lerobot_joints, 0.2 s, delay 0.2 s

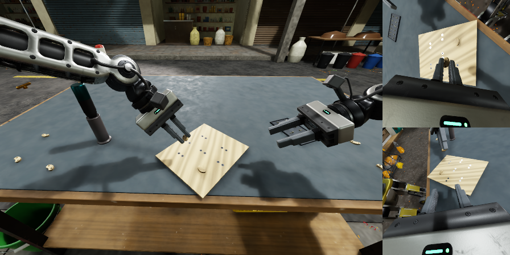R joints 107 72 -112 100 -24 64 -81, 418 -205 117, -2 88 -48, 100 0 -4, 42. L joints 129 32 -134 105 -28 39 61, 432 41 95, 1 -59 -80, -48 70 -52, 13. Torso joints 231. Base. Camera 127 4 358, 80 4 -61, 5 -100 0
{"right_j1.pos": 106.7, "right_j2.pos": 71.8, "right_j3.pos": -111.8, "right_j4.pos": 100.1, "right_j5.pos": -24.5, "right_j6.pos": 63.8, "right_j7.pos": -80.6, "right_grip.pos": 39, "left_j1.pos": 128.7, "left_j2.pos": 32.5, "left_j3.pos": -133.6, "left_j4.pos": 105.4, "left_j5.pos": -28.3, "left_j6.pos": 38.8, "left_j7.pos": 61.4, "left_grip.pos": 12, "t1.pos": 231.5, "forward.pos": 0.0, "left.pos": 0.0, "turn_left.pos": 0.0}

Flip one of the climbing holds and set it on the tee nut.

{"right_j1.pos": 114.9, "right_j2.pos": 74.6, "right_j3.pos": -114.4, "right_j4.pos": 92.0, "right_j5.pos": -41.3, "right_j6.pos": 79.4, "right_j7.pos": -75.4, "right_grip.pos": 39, "left_j1.pos": 130.1, "left_j2.pos": 14.8, "left_j3.pos": -133.9, "left_j4.pos": 97.0, "left_j5.pos": -44.6, "left_j6.pos": 54.4, "left_j7.pos": 97.8, "left_grip.pos": 0, "t1.pos": 231.6, "forward.pos": -0.1, "left.pos": 0.0, "turn_left.pos": 0.0}
